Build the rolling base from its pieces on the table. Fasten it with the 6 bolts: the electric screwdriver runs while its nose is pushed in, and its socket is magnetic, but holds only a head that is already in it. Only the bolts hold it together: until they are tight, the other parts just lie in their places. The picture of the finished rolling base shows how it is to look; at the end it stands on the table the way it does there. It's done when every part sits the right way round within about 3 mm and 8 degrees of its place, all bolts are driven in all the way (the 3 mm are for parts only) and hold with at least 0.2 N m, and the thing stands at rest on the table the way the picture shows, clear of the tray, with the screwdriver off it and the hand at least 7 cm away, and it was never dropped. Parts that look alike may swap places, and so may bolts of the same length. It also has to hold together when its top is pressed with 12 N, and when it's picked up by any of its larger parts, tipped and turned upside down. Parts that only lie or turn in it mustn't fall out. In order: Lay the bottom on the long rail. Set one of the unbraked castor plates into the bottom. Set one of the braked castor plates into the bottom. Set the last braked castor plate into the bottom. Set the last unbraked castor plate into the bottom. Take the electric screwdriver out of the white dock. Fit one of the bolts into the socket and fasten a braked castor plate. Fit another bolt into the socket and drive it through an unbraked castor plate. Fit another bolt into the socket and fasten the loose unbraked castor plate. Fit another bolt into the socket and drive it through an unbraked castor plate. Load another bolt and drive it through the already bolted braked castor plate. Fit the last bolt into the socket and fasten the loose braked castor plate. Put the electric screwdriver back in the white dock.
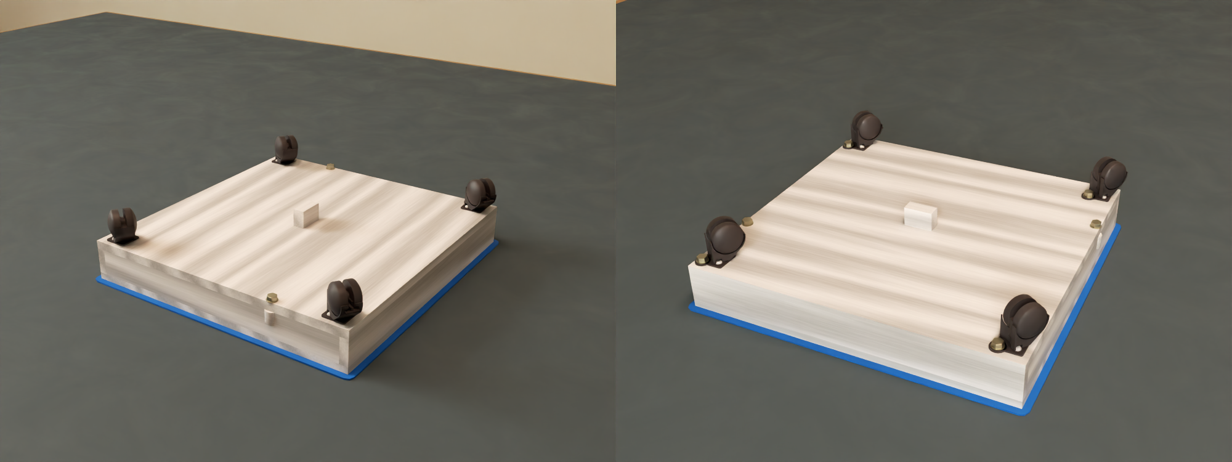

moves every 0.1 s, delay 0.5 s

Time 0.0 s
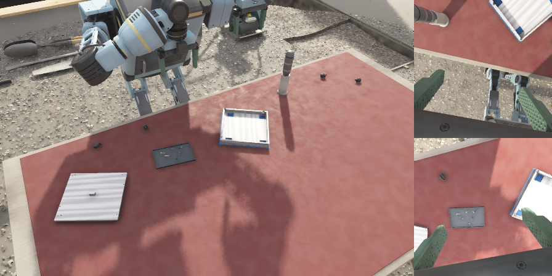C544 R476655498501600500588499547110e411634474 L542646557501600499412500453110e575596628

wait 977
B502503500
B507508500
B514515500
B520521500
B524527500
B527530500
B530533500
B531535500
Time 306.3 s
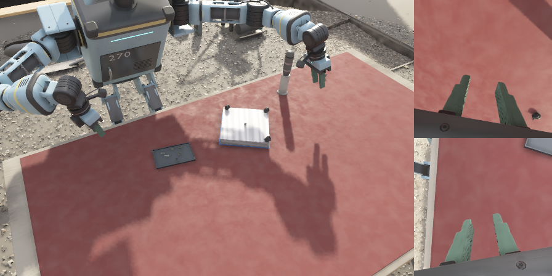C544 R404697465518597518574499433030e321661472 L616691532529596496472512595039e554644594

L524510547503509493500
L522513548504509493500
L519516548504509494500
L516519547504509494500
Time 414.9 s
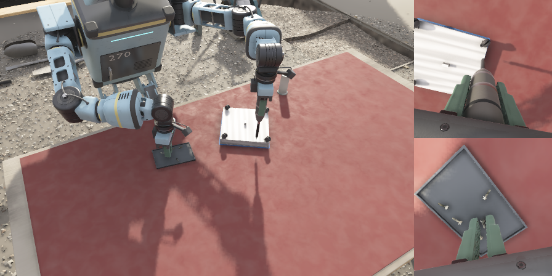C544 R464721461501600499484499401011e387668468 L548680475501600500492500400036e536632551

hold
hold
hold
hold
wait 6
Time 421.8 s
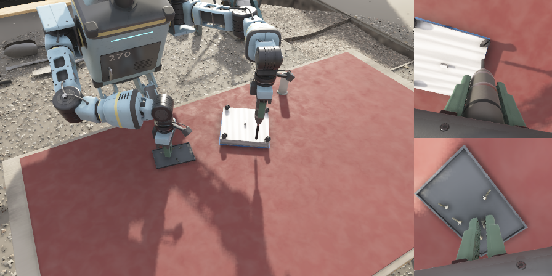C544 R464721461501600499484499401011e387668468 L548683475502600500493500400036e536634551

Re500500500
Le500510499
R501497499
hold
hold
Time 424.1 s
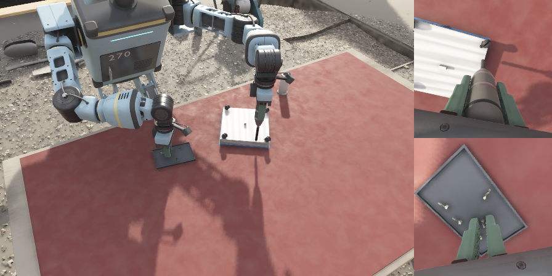C544 R464721461501600499484499401011e387668468 L548685475502600500493500400036e536641551

Le497524496
L501505500
L501507500
L501505500
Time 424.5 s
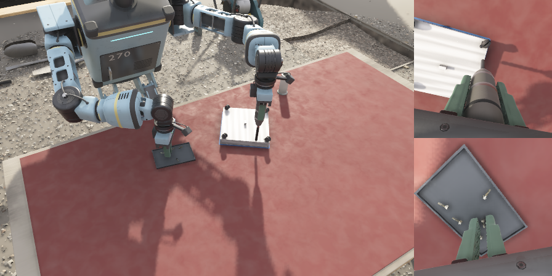C544 R464721461501600499484499401011e387668468 L548685475502600500493500400036e536641551

hold
hold
hold
L500506500
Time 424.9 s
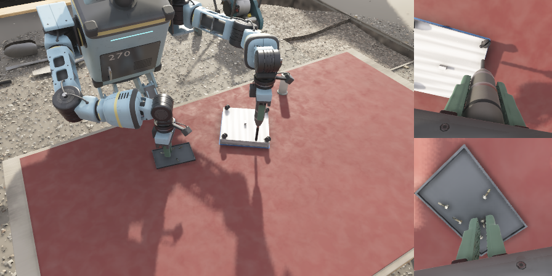C544 R464721461501600499484499401011e387668468 L548685475502600500492500400036e536646550

hold
hold
hold
L501506500
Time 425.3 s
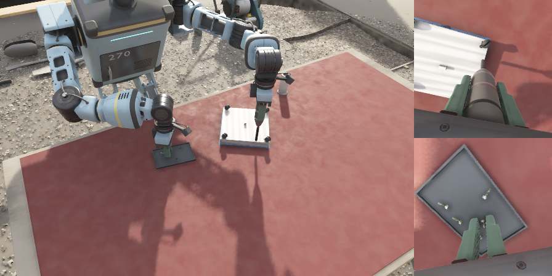C544 R464721461501600499484499401011e387668468 L548685475501600500493500400036e536647550

hold
hold
hold
hold
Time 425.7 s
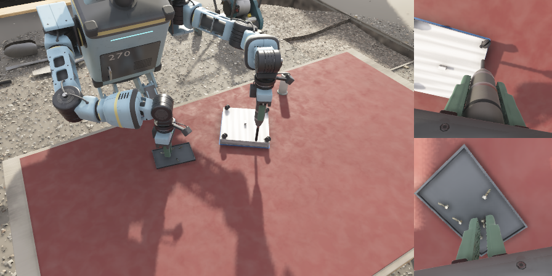C544 R464721461501600499484499401011e387668468 L548686475502600500493500400036e536647550

L500506500
hold
hold
hold
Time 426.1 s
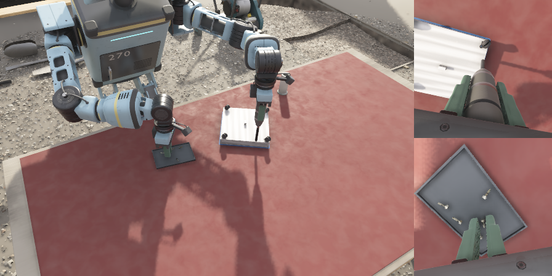C544 R464721461501600499484499401011e387668468 L548686475501600500493500400036e536647550

L501506500
hold
hold
hold
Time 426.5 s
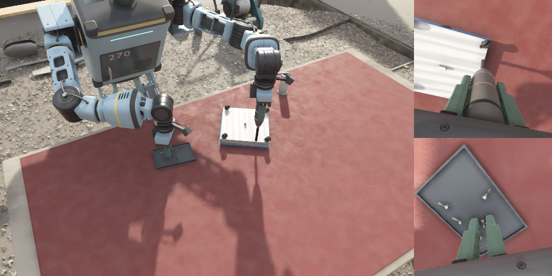C544 R464721461501600499484499401011e387668468 L548686475502600500493500400036e536647550

L500506500
hold
hold
hold
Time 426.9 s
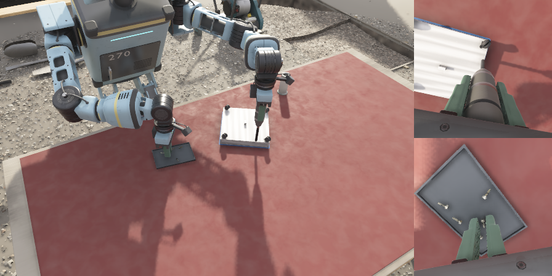C544 R464721461501600499484499401011e387668468 L548686475501600500493500400036e536647550

hold
L501506500
hold
hold
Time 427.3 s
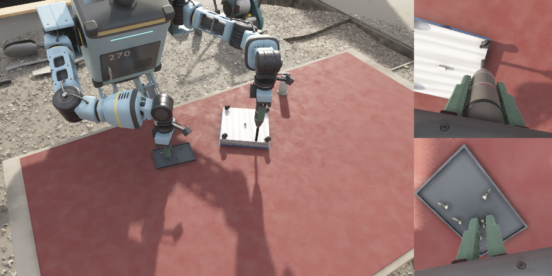C544 R464721461501600499484499401011e387668468 L548686475502600500493500400036e536647550

hold
hold
hold
L500506500
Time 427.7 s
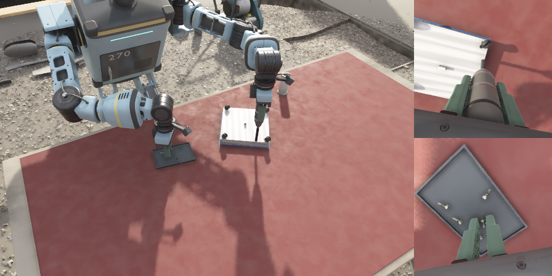C544 R464721461501600499484499401011e387668468 L548686475501600500493500400036e536647550

hold
hold
hold
hold
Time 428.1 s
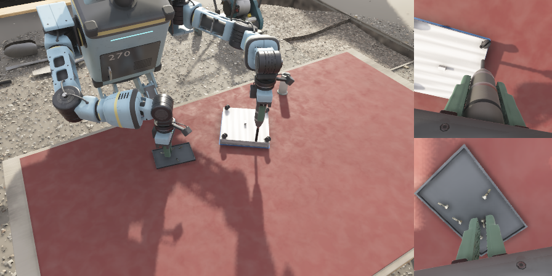C544 R464721461501600499484499401011e387668468 L548686475501600500493500400036e536647550

hold
hold
L500506500
hold
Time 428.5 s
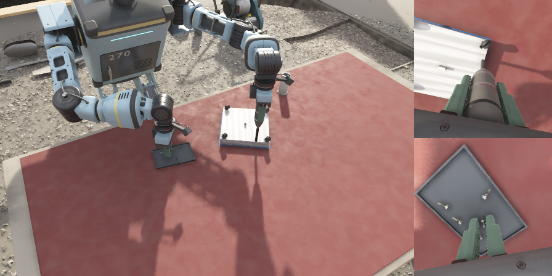C544 R464721461501600499484499401011e387668468 L548686475502600500493500400036e536648550

hold
hold
hold
hold
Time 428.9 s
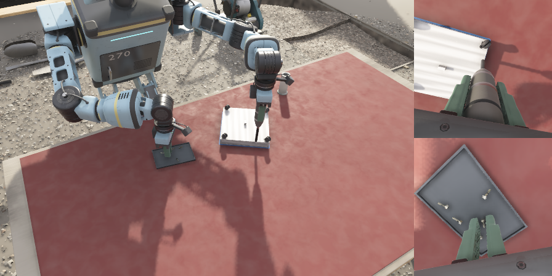C544 R464721461501600499484499401011e387668468 L548686475501600500493500400036e536648550

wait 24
R500501500
R500502500
R500504501500500501500
R500505500
R501505500
R501505500
R500504500
R500504500
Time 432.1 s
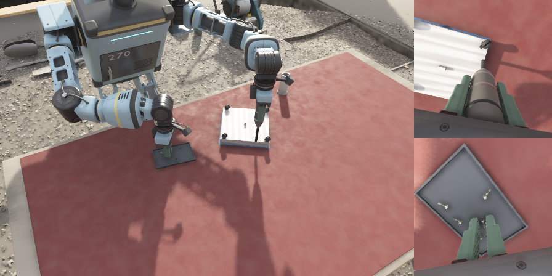C544 R463721461501600499484499401011e387668468 L548687475502600500493500400036e536648550

R500504499
R501504500
R501503500 L501506500
R500500500
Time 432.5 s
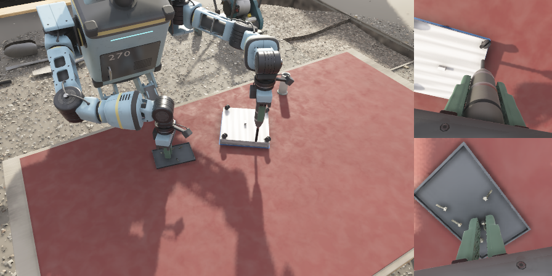C544 R464723462500600499484499401011e387669469 L548687475502600500493500400036e536648550

hold
hold
R501501499
hold
R501501500500500500497
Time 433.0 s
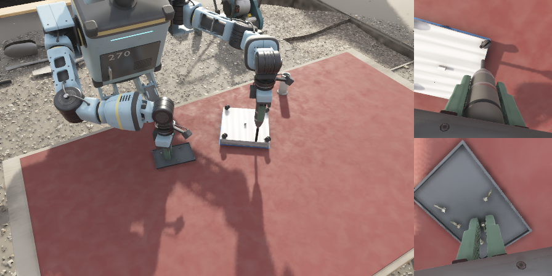C544 R463724462500600499484499401011e387669469 L548686475502600500493500400036e536648550

R501500500500500500508
R500500500500500500508
R500501499500500500508
R500501499500500500508
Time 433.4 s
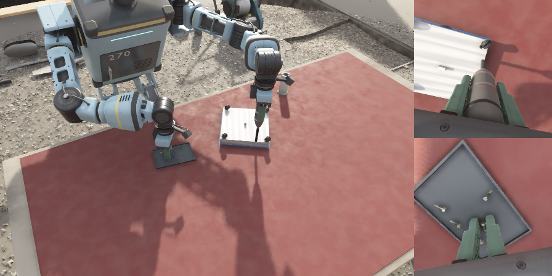C544 R463724462500600499484499401011e387669469 L548687475501600500493500400036e536648550

R501501500500500500508
hold
hold
hold
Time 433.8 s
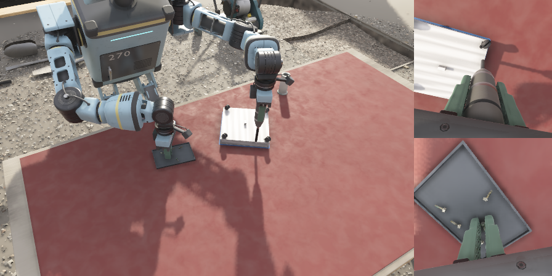C544 R463724462500600499484499401008e387669469 L548687475501600500493500400036e536648550

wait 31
R501500497
R504499492
R506499489
R505500493
R502501497
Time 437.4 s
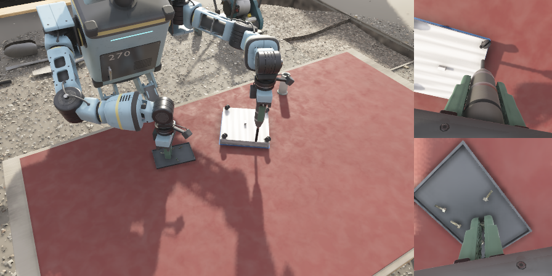C544 R464724462501600499484499401007e387669469 L548687475501600500492500400036e536648550

hold
R500501500500500500515
R500501500500500500507
hold
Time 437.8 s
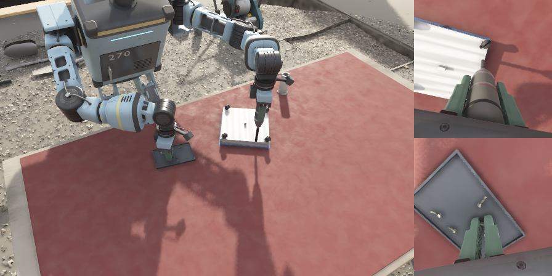C544 R465724459500600499484499401007e389668469 L548687475501600500492500400036e536648550

hold
R500499500
R500495500
R499493500
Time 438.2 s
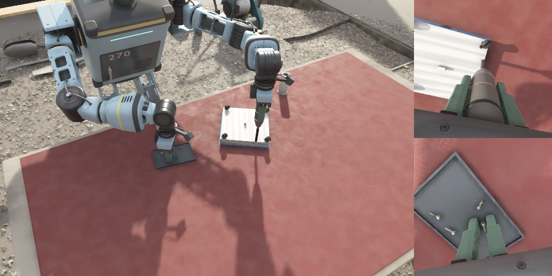C544 R465724459501600499484499401019e389668470 L548687475501600500492500400036e536648550

R493494500
R489496501
hold
R498500501
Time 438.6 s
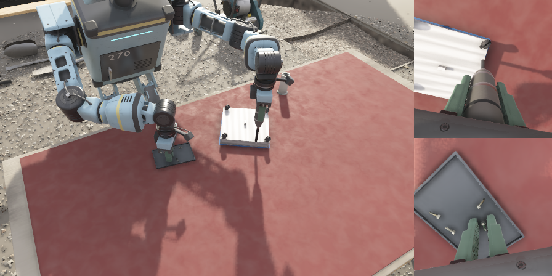C544 R465724459501600499484499401014e389668469 L548687475501600500492500400036e536648550

hold
hold
hold
hold
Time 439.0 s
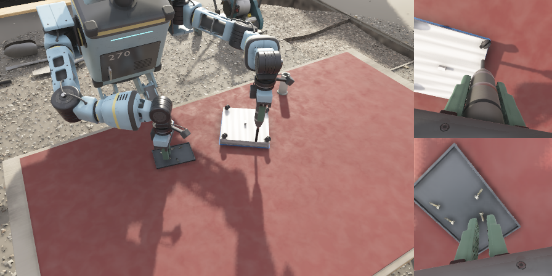C544 R462721459501600499484499401014e386667468 L548687475501600500492500400036e536648550

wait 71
R501501499500500500503
R501503499501499501500
R501504499501499501495
R500504500
R500503499
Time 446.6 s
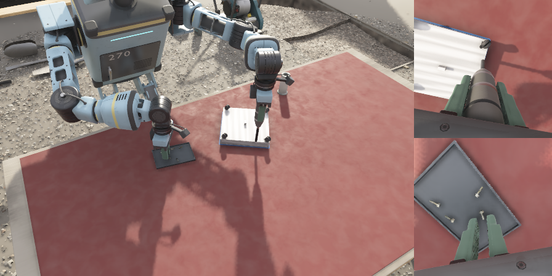C544 R462721459501600499484499401014e386667468 L548687475501600500492500400036e536648550

R500504499
R501504500
R501504500
R501504499
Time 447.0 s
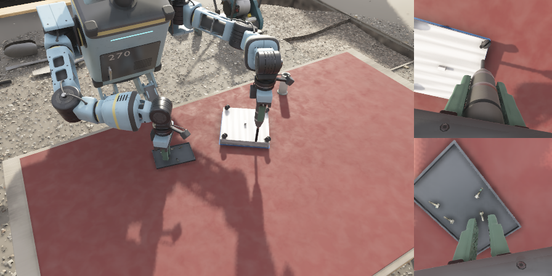C544 R462722459500600500485500401017e386668468 L548687475501600500492500400036e536648550

R500504499
R500504500
R500500500
hold
